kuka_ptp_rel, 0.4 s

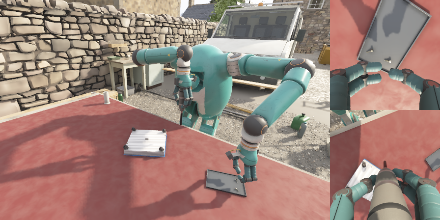R joints 109 21 -65 89 92 -98 17, 406 102 996, 2 2 -100, 27 96 2, 24, tips 0 -21 145, 12 21 146, -12 20 146. L joints 90 83 -100 89 -79 59 -111, 477 436 800, -1 0 -100, -69 -72 1, 11, tips 0 15 130, 12 -13 131, -12 -13 131. Torso joints 448. Base. Camera 1048 486 1312, -72 -55 -43, -61 79 2

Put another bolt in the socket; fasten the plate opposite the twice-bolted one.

R: GRIP(9.5)
L: PTP_REL {A1 -1.92, A2 0.01, A3 2.61, A4 -0.35, A5 -0.87, A6 1.00, A7 -29.20}
L: GRIP(9.0)
L: SET_thumb({thumb_x 0.0, thumb_y 0.4, thumb_z 0.9})
L: SET_index({index_x 0.0, index_y -0.4, index_z 0.9})
L: SET_middle({middle_x 0.0, middle_y -0.4, middle_z 0.9})
